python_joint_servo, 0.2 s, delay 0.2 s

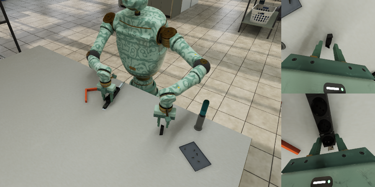R joints 65 -2 -63 75 93 -127 -86, 495 46 37, -1 2 -100, -25 97 2, 45. L joints 76 68 -74 86 111 -98 -109, 505 459 65, 1 0 -100, 38 -92 0, 36. Torso joints 257. Base. Camera 1176 735 866, -65 -42 -63, -56 83 3
right.servo_j([1.140, -0.037, -1.107, 1.307, 1.626, -2.217, -1.503])
right.gripper.move(0.045)
left.servo_j([1.326, 1.180, -1.299, 1.508, 1.934, -1.709, -1.910])
left.gripper.move(0.036)
torso.move(0.257)
base.move(0.000, 0.000, 0.000)

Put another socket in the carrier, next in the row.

right.servo_j([1.130, -0.036, -1.108, 1.305, 1.610, -2.204, -1.514])
right.gripper.move(0.035)
